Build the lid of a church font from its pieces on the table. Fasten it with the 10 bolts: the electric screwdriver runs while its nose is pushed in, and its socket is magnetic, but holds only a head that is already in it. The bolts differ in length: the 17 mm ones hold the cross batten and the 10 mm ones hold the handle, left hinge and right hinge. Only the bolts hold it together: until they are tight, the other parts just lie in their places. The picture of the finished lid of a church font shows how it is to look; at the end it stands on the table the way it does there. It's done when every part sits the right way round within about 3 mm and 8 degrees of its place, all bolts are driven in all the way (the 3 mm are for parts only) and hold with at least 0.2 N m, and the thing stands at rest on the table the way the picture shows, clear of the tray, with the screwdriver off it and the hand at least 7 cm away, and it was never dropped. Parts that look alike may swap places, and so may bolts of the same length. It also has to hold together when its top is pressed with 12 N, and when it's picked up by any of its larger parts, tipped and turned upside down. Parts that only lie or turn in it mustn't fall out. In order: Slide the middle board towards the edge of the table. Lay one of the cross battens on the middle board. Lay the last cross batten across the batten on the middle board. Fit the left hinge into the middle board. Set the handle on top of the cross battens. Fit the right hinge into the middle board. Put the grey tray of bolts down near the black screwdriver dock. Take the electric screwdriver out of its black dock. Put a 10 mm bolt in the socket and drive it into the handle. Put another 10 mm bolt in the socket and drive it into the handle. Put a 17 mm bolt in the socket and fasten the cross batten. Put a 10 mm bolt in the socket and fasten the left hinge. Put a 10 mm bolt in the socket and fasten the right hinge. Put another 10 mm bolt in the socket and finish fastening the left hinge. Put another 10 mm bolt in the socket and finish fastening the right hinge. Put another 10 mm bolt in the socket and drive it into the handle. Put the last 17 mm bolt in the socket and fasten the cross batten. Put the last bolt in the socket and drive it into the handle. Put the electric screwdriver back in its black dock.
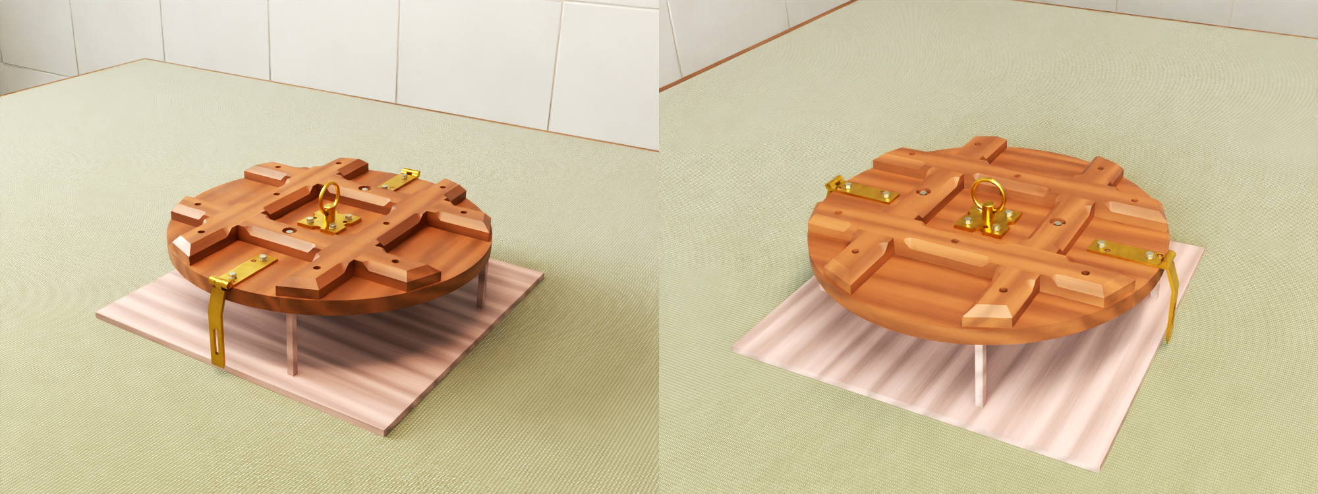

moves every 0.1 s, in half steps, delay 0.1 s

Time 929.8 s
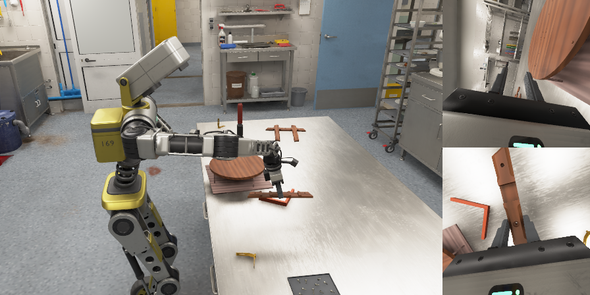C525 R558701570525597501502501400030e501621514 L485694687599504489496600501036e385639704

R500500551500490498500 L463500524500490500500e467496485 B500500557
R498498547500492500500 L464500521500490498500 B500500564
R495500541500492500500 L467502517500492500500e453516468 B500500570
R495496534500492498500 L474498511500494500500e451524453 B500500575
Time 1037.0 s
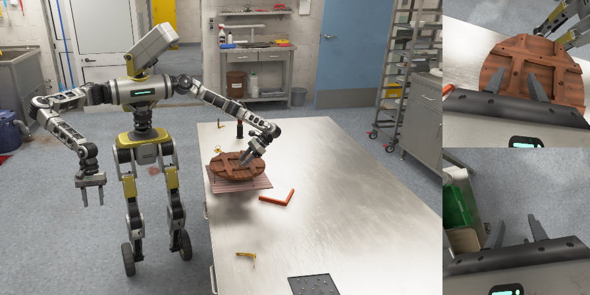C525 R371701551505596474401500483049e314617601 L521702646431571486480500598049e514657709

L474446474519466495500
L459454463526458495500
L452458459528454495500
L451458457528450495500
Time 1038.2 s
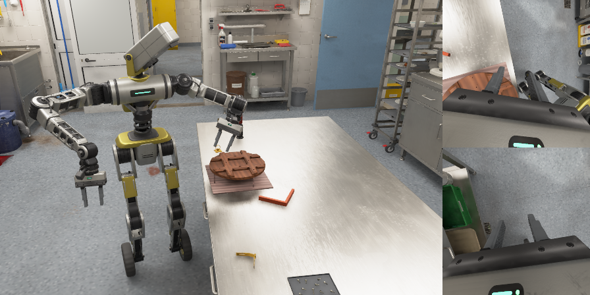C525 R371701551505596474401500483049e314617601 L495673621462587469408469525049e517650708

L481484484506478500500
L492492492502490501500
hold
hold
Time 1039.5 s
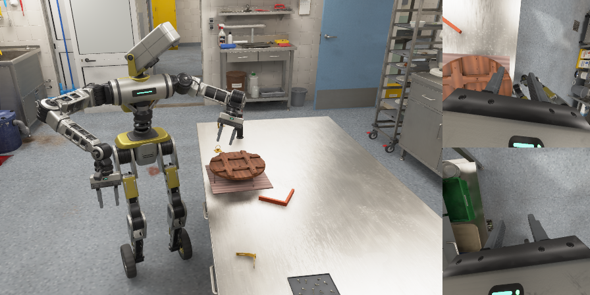C525 R390701550508596475404500470049e328617594 L501670632471589464405469499049e517648719

R535500503500494500500 L514500526500494500500e499492533 B500500556
R532500503500494500500 L511500525500494500500 B500500562
R530500504498494500500 L509500524500494500500 B500500567
R526500506498494500500 L508500522500496500500 B500500571
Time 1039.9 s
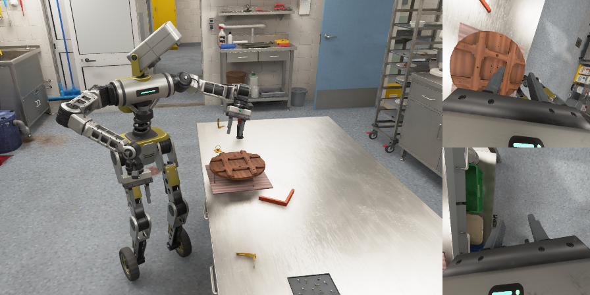C525 R427701554514597478414500448049e360618582 L515670660481589458408469476049e509645754

R524500507500494500500 L507500520500496500500 B500500575
R521500508 L504500519500496500500 B500500579
R517500509500498500500e516496502 L501500516500496500500 B500500581
R513498507500498500500 L501500513e494484517 B500500583
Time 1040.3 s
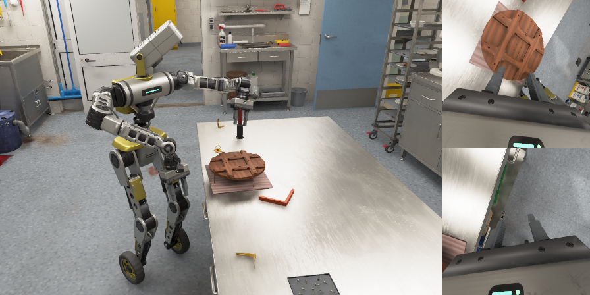C525 R460701565518597481429500430049e384619579 L521670690491589455416469455049e496642777

R509498505501498498500e507496504 L499502510500498500500 B500500584
R503502503500498500500 Le498502506 B500500584
R504494502 L499496502 B500500582
R498500499 L498498499 B500500581
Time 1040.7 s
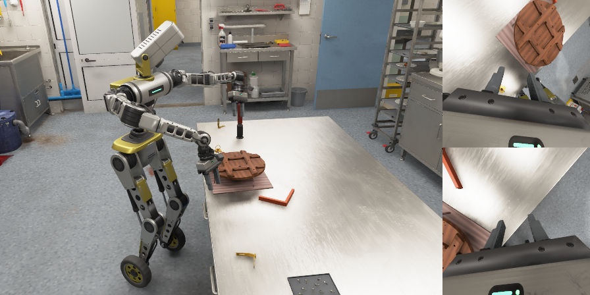C525 R494701589523597487450500413049e417618582 L520670724503589454431469435049e472640803

R496504495 L500502496 B500500579
R496500492500502500500 L503500492500502500500 B500500575
R492500491 L504500491 B500500571
R490500487501504498500 L506500487500504500500 B500500567
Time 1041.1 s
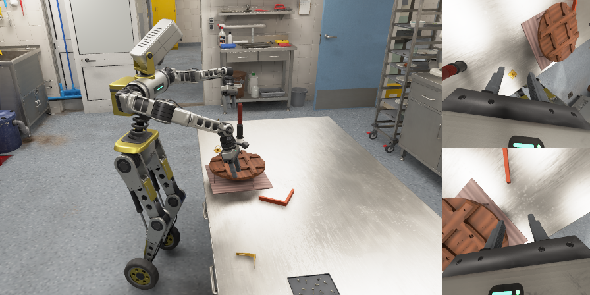C525 R517701615525597493471500404049e444618591 L511670753514589456448469421049e447640819

R490500482 L507500484 B500500562
R489500480500504500500 L509500483501504501500 B500500556
R489500478500504500500 L511500482500506500500 B500500550
R487500474500506500500 L512500480500506500500 B500500543
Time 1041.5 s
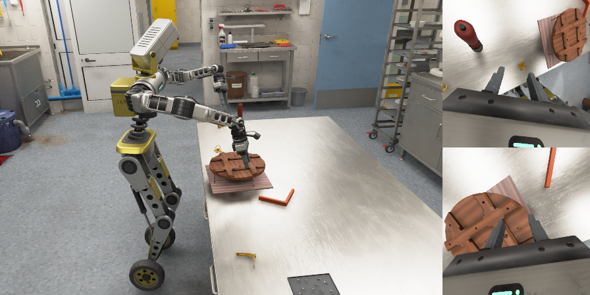C525 R529701636526596497487501401049e462617600 L501670772521589459462469413049e428643825

R486500471500506500500 L513500478500506500500 B500500536
R486500469500506500500 L517500476500506500500 B500500528
R486500468500506500500 L520500475500506500500 B500500521
R488500465500508500500 L519500474500508500500 B500500513
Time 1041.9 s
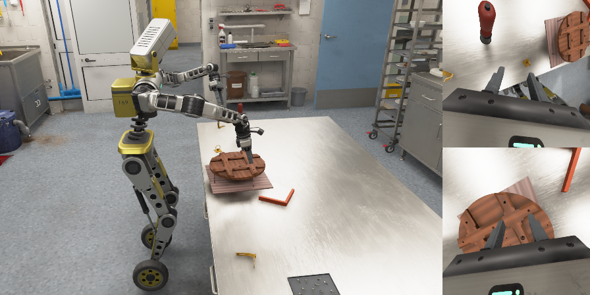C525 R533701646526596499494500400049e470617604 L496670779524589460467468411049e420647825

R487500463500508500500 L518500472502508499500
R485500467500506500500 L517500474502506499500
R488500472500506500500 L514500480500504500500
R493500484 L508500490
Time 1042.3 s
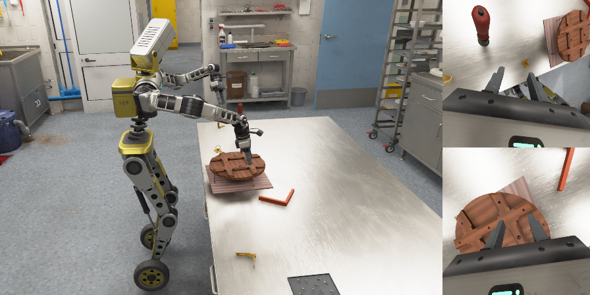C525 R532701642526596498491500400049e468617600 L498670776523589460464469412049e424650823

L504500495500502500500
R499500498
hold
hold
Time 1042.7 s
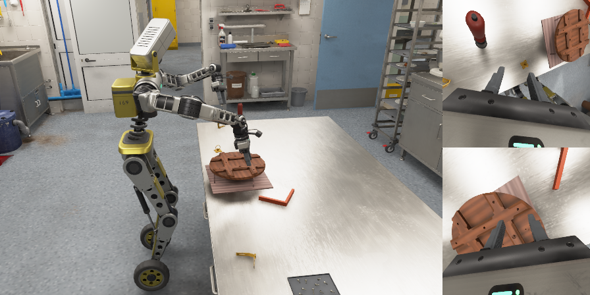C525 R531701640526596498490500401049e466617599 L499670774522589459463469412049e426650822

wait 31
L501502502
L499508510503494501500
L495518524505484504503
L492532545509470507500
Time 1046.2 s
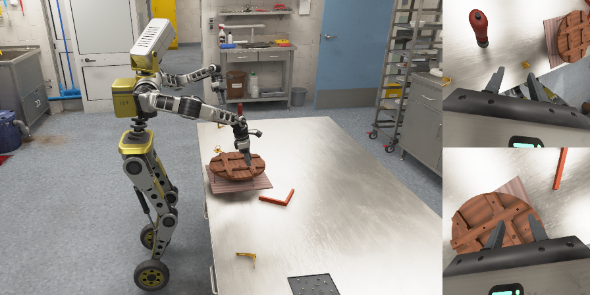C525 R531701640526596498490500401049e466617599 L499672777523590462468470410049e424650822

L489542560512458509496
L487550568516452511500
L485554569516450511494
L485558572516450511500
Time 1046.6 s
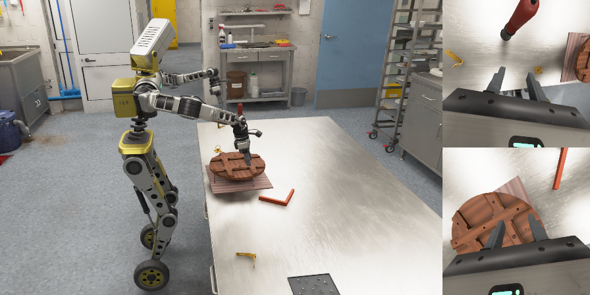C525 R531701640526596498490500401049e466617599 L496681789525594478498478403043e418648825

L485558572517448509500
L484558575516448504500
L482556576516448500500
L484554575517448497500
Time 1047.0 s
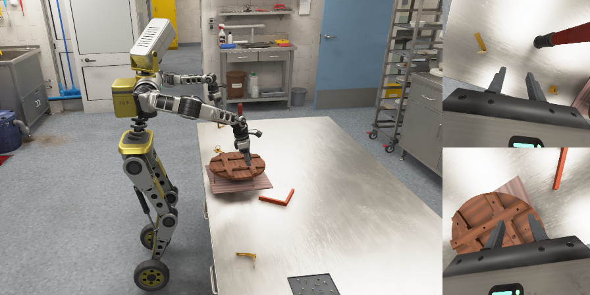C525 R531701640526596498490500401049e466617599 L492695807525597501541491409043e410646828

L487552573516448495503
L488550570516450495500
L487546564514454496500
L489536548512466497494
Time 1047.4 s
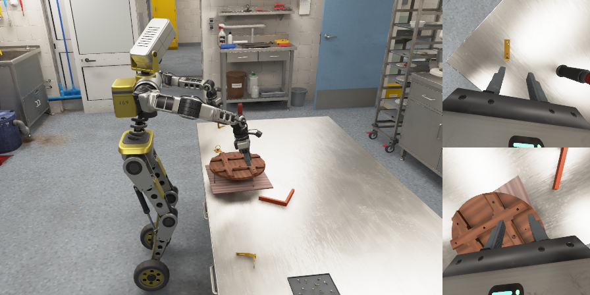C525 R531701640526596498490500401049e466617599 L490705820525595520568497427046e407647828

L493524532508478498500
L498512515504488500500
hold
L500498500500500500500
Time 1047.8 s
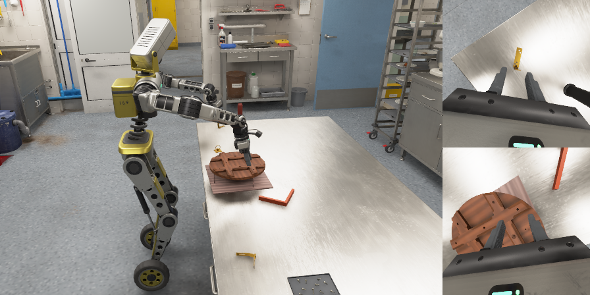C525 R531701640526596498490500401049e466617599 L489709826522594528578500438040e407649827

hold
hold
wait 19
L502504499
L503510501
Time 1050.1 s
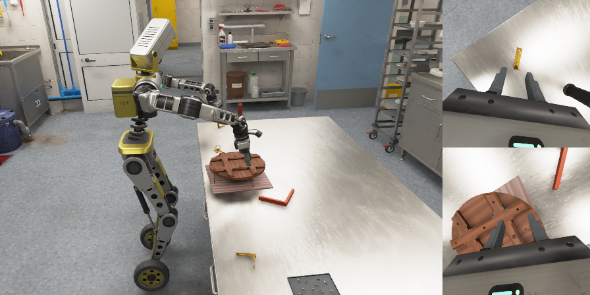C525 R531701640526596498490500401049e466617599 L489709826522594528578500437040e407649827

L505518501
L508530505
L508534505501500502500
L505530504
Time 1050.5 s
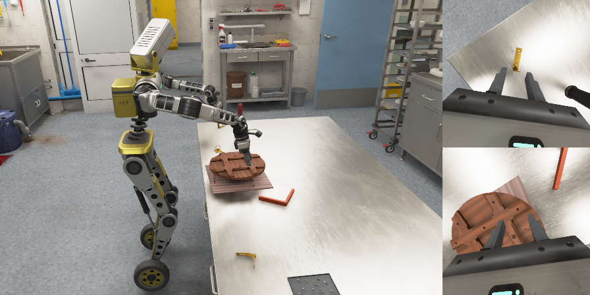C525 R531701640526596498490500401049e466617599 L490713826522594528578500438040e408651826

L504520502500500500500
L501514502
hold
L501502502
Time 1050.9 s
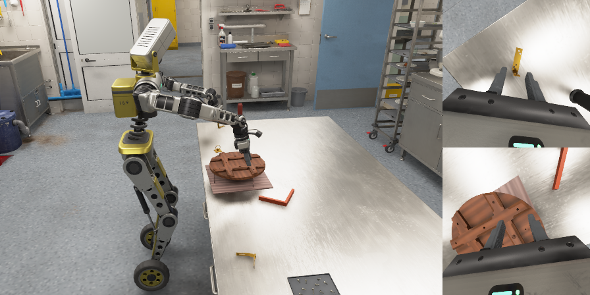C525 R531701640526596498490500401049e466617599 L491718827521594528578501437040e409654825

L500500500500500500494
L500500500
L500500500500500500494
hold
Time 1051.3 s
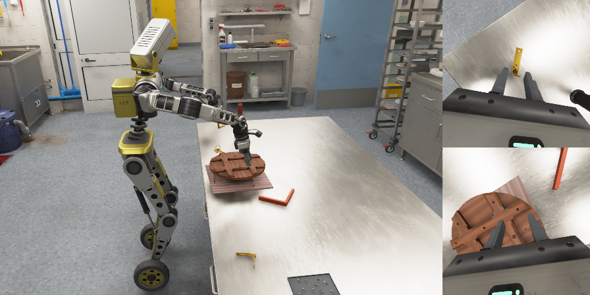C525 R531701640526596498490500401049e466617599 L491718827521594528578501437034e409654825

L500500500500500500494
hold
L500500500500500500494
hold
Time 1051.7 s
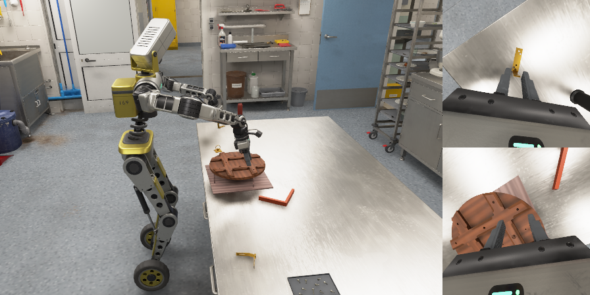C525 R531701640526596498490500401049e466617599 L491718827521594528578501437024e409654825

L500500500500500500494
hold
L500500500500500500496
hold
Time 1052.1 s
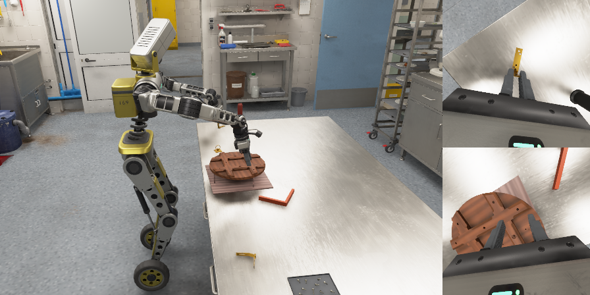C525 R531701640526596498490500401049e466617599 L491718827521594528578501437012e409654825

L500500500500500500496
L500496500
L500490500
L501474502
L501458502
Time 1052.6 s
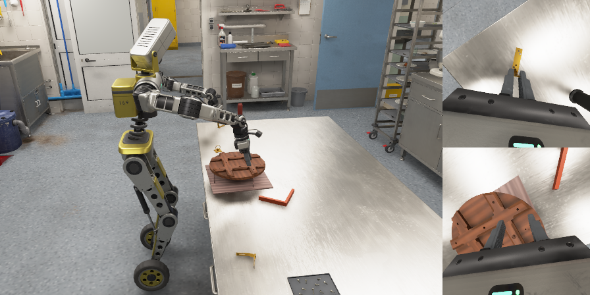C525 R531701640526596498490500401049e466617599 L491717827521594527578501437012e409653825

L500440500
L500432500
L500442500
L500462500
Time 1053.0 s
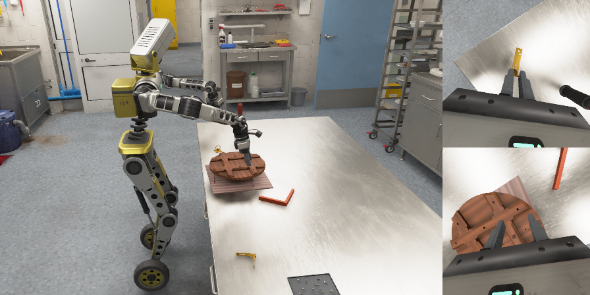C525 R531701640526596498490500401049e466617599 L491704827522594528578500437012e408649827

L501482502
hold
L500500500
hold
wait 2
